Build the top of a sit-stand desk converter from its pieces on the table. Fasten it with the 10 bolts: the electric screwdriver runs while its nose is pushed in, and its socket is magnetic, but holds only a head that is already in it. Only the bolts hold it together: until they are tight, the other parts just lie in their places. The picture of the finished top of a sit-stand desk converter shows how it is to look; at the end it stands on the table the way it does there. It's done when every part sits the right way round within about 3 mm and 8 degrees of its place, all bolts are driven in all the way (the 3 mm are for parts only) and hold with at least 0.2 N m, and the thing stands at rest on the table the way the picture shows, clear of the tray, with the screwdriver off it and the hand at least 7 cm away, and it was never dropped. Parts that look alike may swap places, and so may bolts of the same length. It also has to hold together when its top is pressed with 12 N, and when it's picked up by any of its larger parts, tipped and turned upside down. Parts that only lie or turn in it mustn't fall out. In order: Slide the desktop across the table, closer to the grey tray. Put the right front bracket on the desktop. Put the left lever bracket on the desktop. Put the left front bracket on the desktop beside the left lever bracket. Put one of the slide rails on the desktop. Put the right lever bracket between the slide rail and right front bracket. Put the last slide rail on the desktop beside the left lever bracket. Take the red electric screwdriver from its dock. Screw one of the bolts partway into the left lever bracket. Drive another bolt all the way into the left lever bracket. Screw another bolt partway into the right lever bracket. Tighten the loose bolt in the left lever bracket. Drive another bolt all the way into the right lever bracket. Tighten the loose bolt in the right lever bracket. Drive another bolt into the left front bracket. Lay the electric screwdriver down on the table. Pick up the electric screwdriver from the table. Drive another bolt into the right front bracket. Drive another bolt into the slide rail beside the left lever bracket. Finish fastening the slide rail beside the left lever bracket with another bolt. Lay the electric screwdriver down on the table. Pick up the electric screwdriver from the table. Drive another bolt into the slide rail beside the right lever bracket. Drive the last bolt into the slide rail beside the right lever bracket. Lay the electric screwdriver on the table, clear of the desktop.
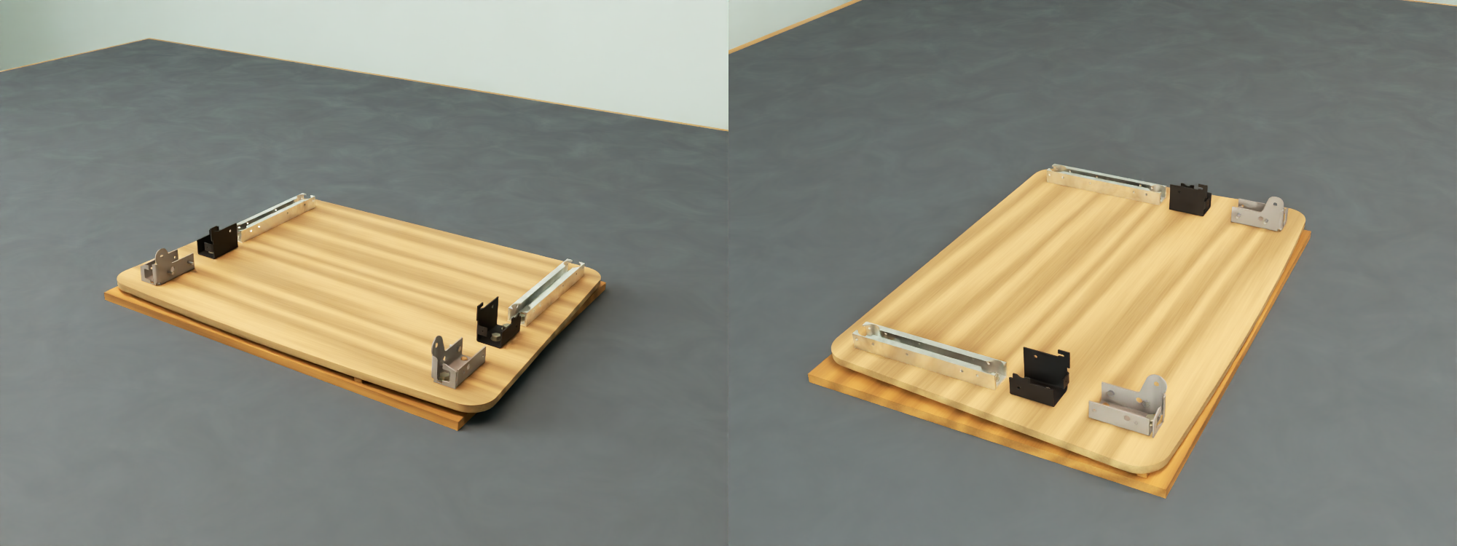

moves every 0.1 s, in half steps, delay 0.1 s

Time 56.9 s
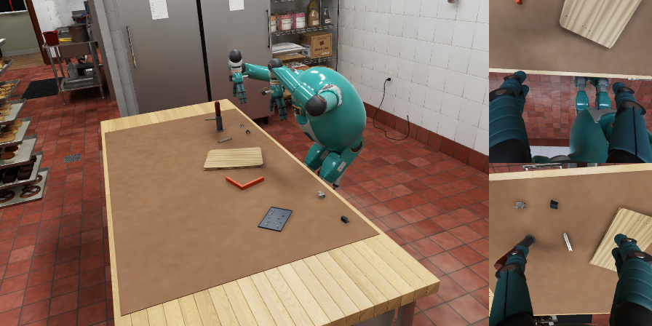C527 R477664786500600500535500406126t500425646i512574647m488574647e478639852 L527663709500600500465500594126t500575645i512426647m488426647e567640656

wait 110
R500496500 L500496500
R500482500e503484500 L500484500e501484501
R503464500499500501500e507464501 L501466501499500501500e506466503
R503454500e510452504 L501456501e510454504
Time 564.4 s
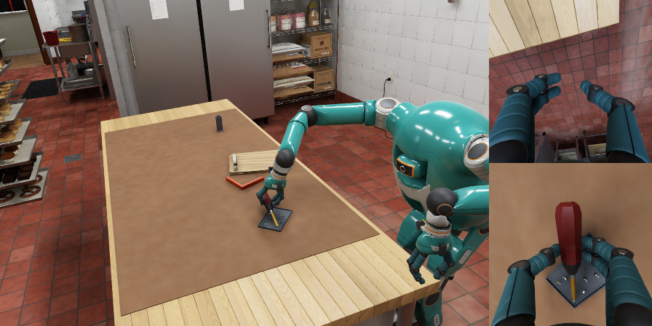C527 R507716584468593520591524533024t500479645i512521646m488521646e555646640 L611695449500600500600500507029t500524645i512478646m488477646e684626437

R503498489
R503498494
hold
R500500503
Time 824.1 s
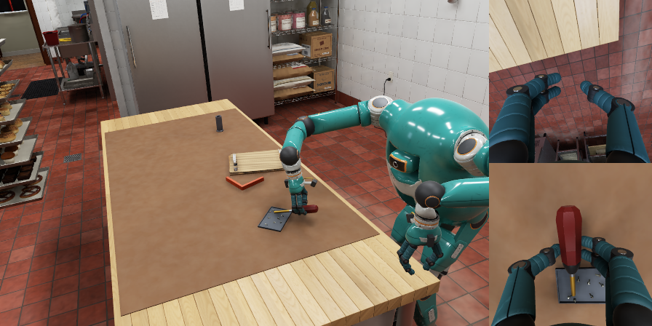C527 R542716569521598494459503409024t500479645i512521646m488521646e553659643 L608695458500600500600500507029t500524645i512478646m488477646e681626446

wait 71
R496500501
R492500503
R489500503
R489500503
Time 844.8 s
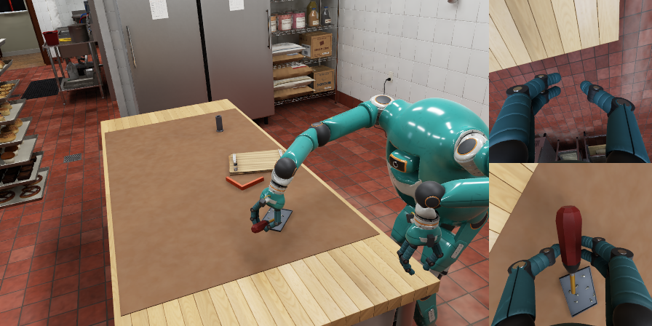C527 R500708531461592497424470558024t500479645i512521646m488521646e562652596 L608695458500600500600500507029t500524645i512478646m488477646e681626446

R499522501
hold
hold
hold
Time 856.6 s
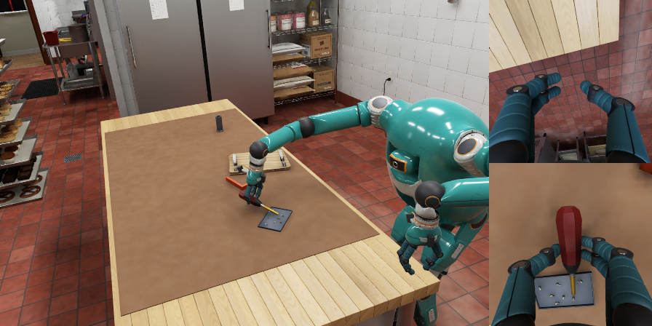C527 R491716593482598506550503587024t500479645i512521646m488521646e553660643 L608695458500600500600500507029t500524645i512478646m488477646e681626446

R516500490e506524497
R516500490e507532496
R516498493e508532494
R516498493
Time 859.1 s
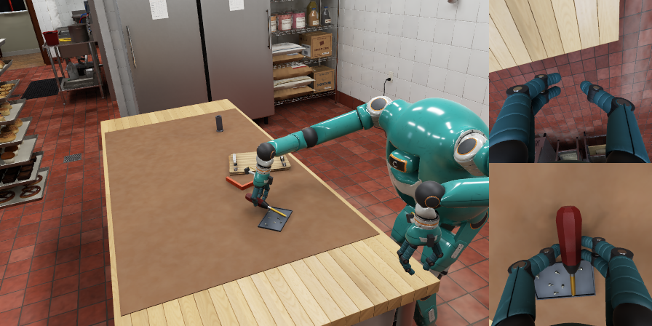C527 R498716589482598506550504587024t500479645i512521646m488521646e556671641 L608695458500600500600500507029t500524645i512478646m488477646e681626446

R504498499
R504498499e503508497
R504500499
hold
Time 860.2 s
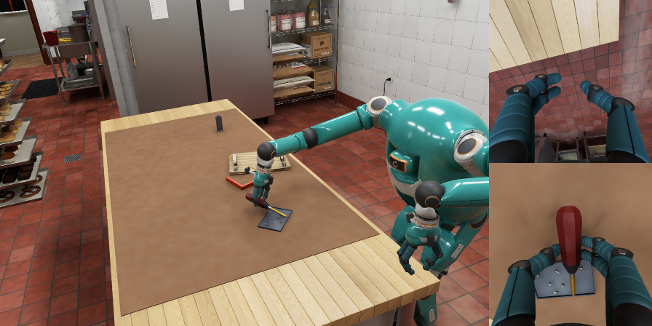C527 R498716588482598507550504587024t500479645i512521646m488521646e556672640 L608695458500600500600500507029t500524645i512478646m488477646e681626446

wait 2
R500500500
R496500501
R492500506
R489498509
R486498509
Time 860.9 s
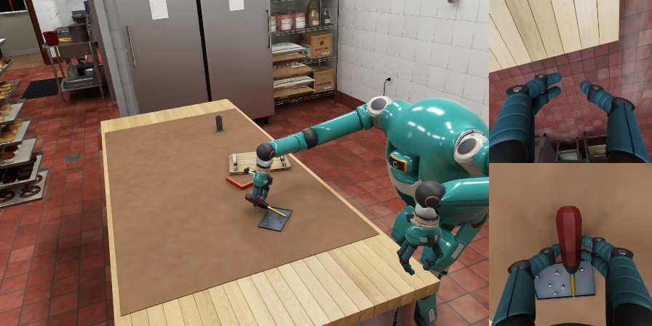C527 R497716589482598506550503587024t500479645i512521646m488521646e556672640 L608695458500600500600500507029t500524645i512478646m488477646e681626446

R487498507
R490498504
hold
R499498501
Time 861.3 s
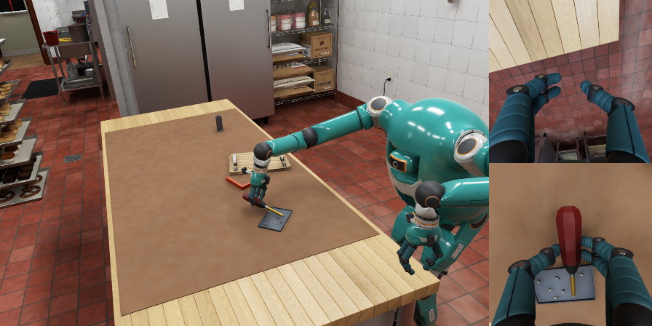C527 R494716591482598506550503587024t500479645i512521646m488521646e556671640 L608695458500600500600500507029t500524645i512478646m488477646e681626446

hold
hold
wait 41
R500494500
R500476500
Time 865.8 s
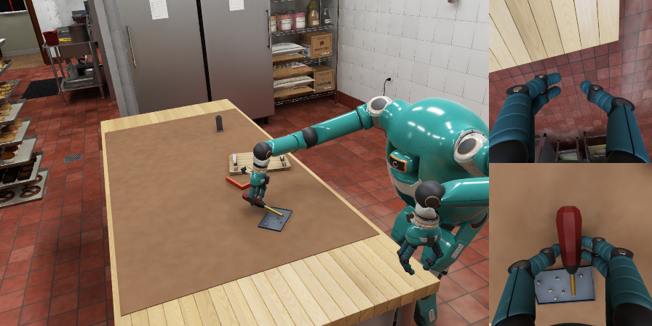C527 R494716591482598507550503587024t500479645i512521646m488521646e556671640 L608695458500600500600500507029t500524645i512478646m488477646e681626446

R501454501500498500500
R503438517500490500500
R506432540500478500500
R513454569500462500500
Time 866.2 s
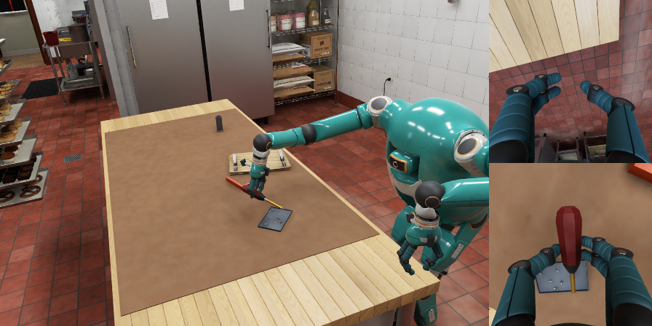C527 R495704595481598505542504591024t500479645i512521646m488521646e555667645 L608695458500600500600500507029t500524645i512478646m488477646e681626446

R520482596501448499500e520494607
R523498607501440499500
R523498607501440499500
R526500605501442499500
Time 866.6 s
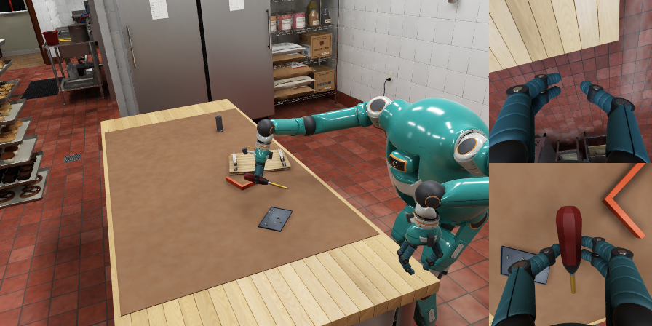C527 R500702616480598498501502600024t500479645i512521646m488521646e561666669 L608695458500600500600500507029t500524645i512478646m488477646e681626446

R526498602501446499500
R525498603501462499500
R522498606500480500500e553468580
R517498605500492500500
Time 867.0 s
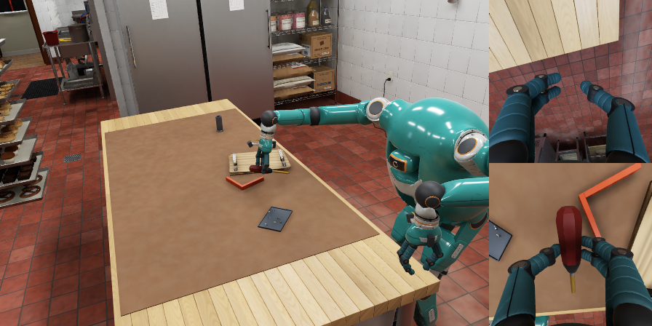C527 R505702639482598493472502596024t500479645i512521646m488521646e573661689 L608695458500600500600500507029t500524645i512478646m488477646e681626446

R512496602500498503500
R492486585497500511500
R469470565494500523500
R455462545492500531500
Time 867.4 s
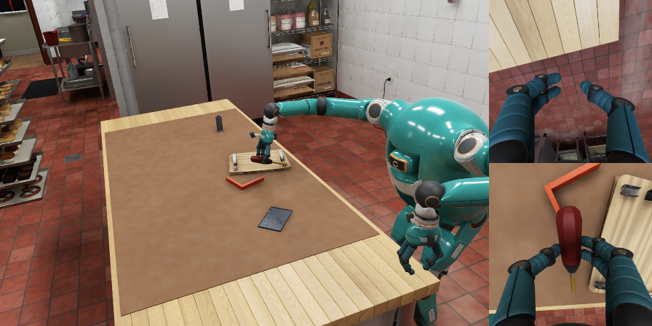C527 R503699658473596490471501596024t500479645i512521646m488521646e583654700 L608695458500600500600500507029t500524645i512478646m488477646e681626446

R451462533490500533500
R451466530490502533500
R453468530492502534500
R456470530492500534500
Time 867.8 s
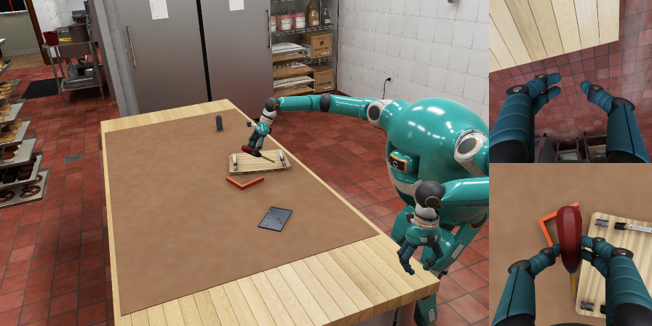C527 R492691664450585484471501596024t500479645i512521646m488521646e588654704 L608695458500600500600500507029t500524645i512478646m488477646e681626446

R459472530492500534500
R461474531489500534500e526518514
R462474533489500534500
R466478534492500534500
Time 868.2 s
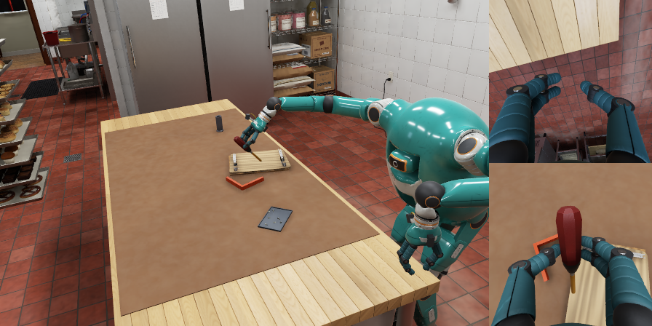C527 R482685671430568478470501596024t500479645i512521646m488521646e593658707 L608695458500600500600500507029t500524645i512478646m488477646e681626446

R472482534492500534500
R473482535490502533500
R475484537489502534500
R479488538489500534500
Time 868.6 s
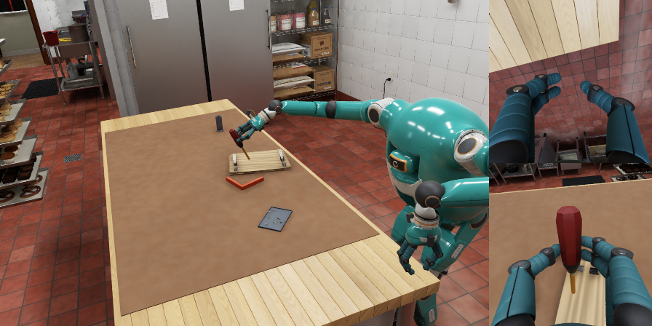C527 R476680679415546474471500596024t500479645i512521646m488521646e598667707 L608695458500600500600500507029t500524645i512478646m488477646e681626446

R485492538492500534500
R487494538492500534500
R490498538490500533500
R493500533492502525500
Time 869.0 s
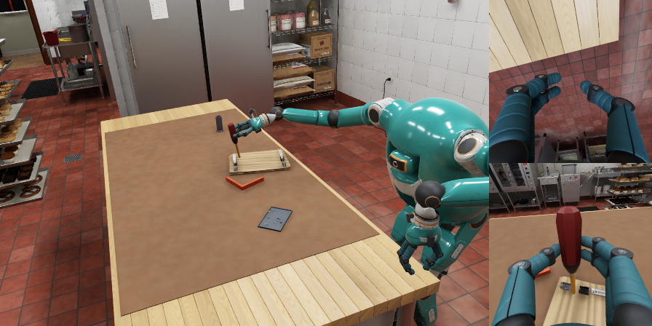C527 R472679688407522471471500596024t500479645i512521646m488521646e601680704 L608695458500600500600500507029t500524645i512478646m488477646e681626446

R496502527493502521500
R497506517496500516500
R499516507499500507500
R499510501500500503500
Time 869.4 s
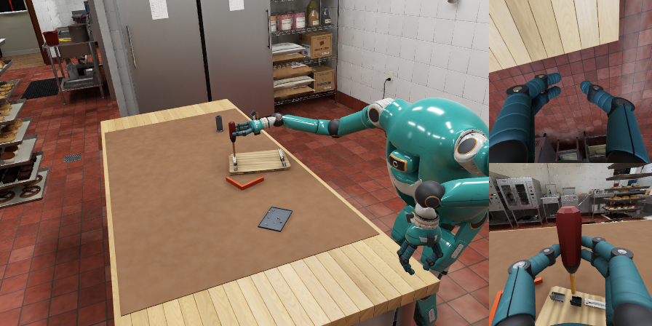C527 R472680692405510471471500596024t500479645i512521646m488521646e600688698 L608695458500600500600500507029t500524645i512478646m488477646e681626446

hold
hold
hold
hold
hold
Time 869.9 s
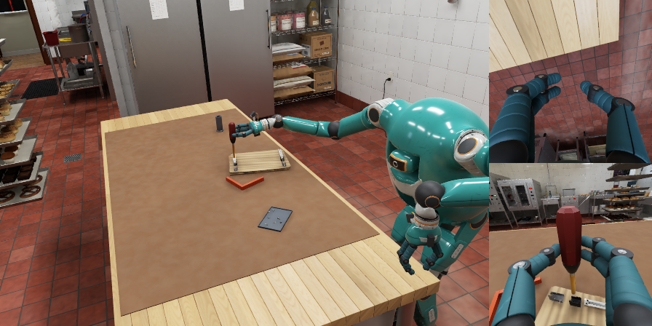C527 R471681692405510471471500596024t500479645i512521646m488521646e600688698 L608695458500600500600500507029t500524645i512478646m488477646e681626446

hold
hold
hold
hold
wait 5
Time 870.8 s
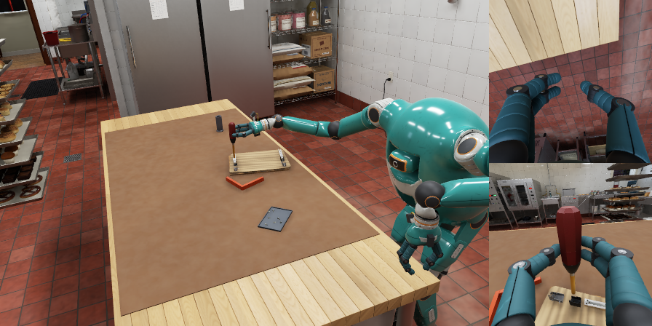C527 R471681692405510471471500596024t500479645i512521646m488521646e600688698 L608695458500600500600500507029t500524645i512478646m488477646e681626446

hold
hold
hold
hold
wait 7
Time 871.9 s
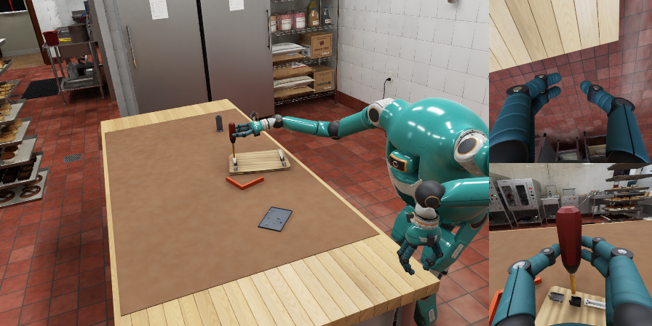C527 R471681692405510471471500596024t500479645i512521646m488521646e600688698 L608695458500600500600500507029t500524645i512478646m488477646e681626446

hold
hold
hold
hold
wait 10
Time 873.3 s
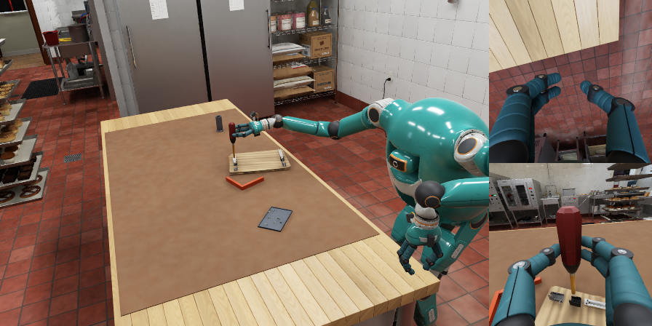C527 R471681692405510471471500596024t500479645i512521646m488521646e600688698 L608695458500600500600500507029t500524645i512478646m488477646e681626446

hold
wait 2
R501504499
R503512500
R501520501
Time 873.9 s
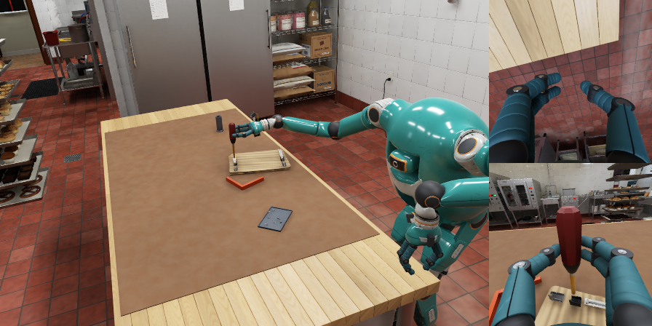C527 R472682692405510471471500596024t500479645i512521646m488521646e600689698 L608695458500600500600500507029t500524645i512478646m488477646e681626446

R500524500
R500522500
R500518500
R500508500
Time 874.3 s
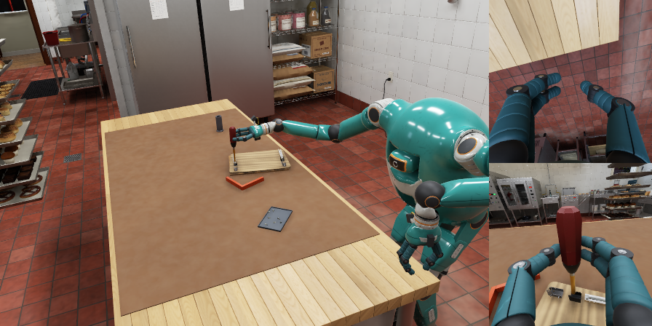C527 R472687692405510471471500596024t500479645i512521646m488521646e600692695 L608695458500600500600500507029t500524645i512478646m488477646e681626446

R501502499
hold
hold
hold
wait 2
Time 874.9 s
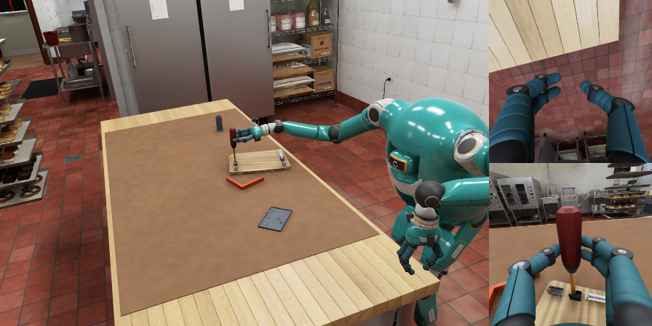C527 R472688692405510471471500596024t500479645i512521646m488521646e600692695 L608695458500600500600500507029t500524645i512478646m488477646e681626446

hold
hold
hold
hold
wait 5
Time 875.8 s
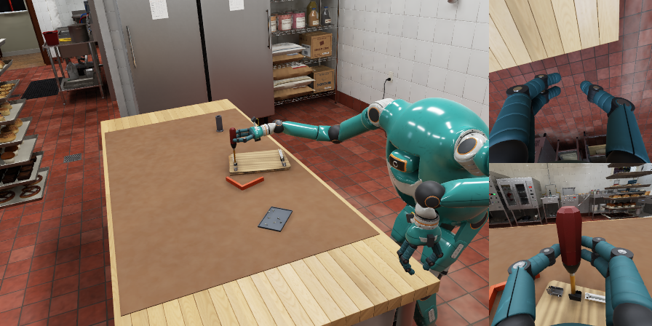C527 R472688692405510471471500596024t500479645i512521646m488521646e600692695 L608695458500600500600500507029t500524645i512478646m488477646e681626446

hold
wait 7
R501498501
R503500503
hold
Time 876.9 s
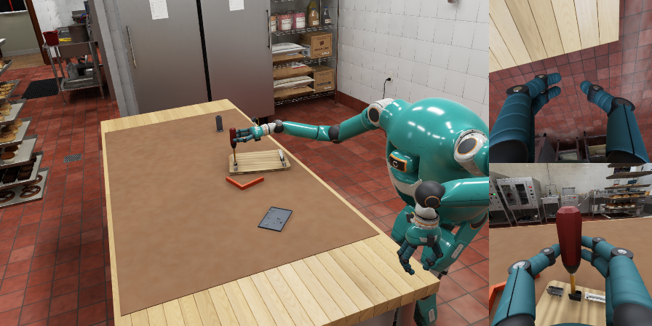C527 R472688692405510471471500596024t500479645i512521646m488521646e601692695 L608695458500600500600500507029t500524645i512478646m488477646e681626446

hold
R500500500
R500502500
R500502500
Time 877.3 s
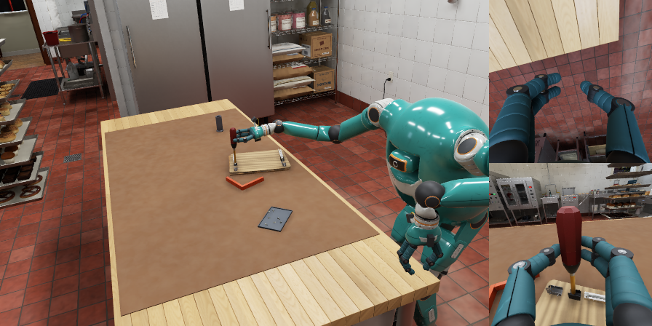C527 R472688692405510471471500596024t500479645i512521646m488521646e601693695 L608695458500600500600500507029t500524645i512478646m488477646e681626446

R501502499
R501502499
R500502500
R500502500
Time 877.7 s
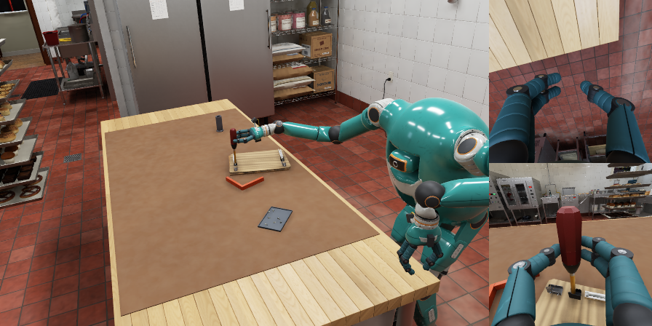C527 R472689692405510471471500596024t500479645i512521646m488521646e601693695 L608695458500600500600500507029t500524645i512478646m488477646e681626446

R500502500
R500502500
R500502500
R501502499
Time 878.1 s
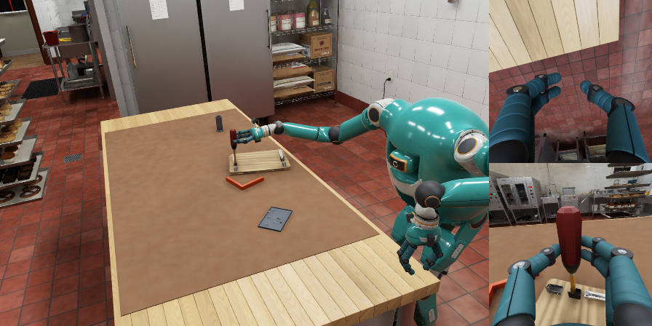C527 R472690692405510471471500596024t500479645i512521646m488521646e601694694 L608695458500600500600500507029t500524645i512478646m488477646e681626446

R501502499
R500502500
R500502500
R500502500
